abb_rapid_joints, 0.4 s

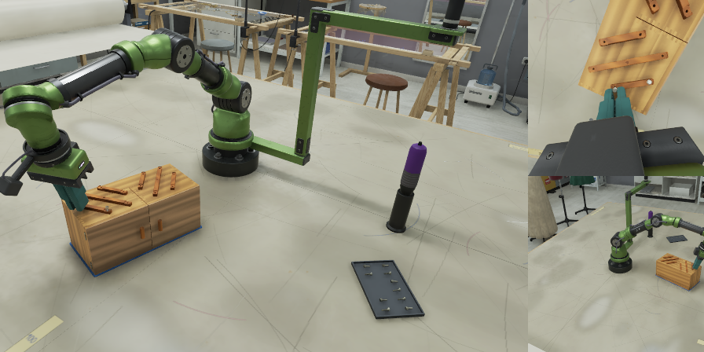R joints -7 52 -11 50 -35 115 121, 511 2 901, -27 -9 -96, -33 95 0, 6. Camera 879 607 1348, -75 -42 -51, -52 85 6
MoveAbsJ [-7.0,52.2,-11.0,50.0,-35.2,115.3,121.4], vmax, fine, tool0;
g_MoveTo 6.0;

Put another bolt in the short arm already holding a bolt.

MoveAbsJ [-7.0,51.8,-10.9,51.1,-34.7,114.2,122.0], vmax, fine, tool0;
g_MoveTo 0.0;
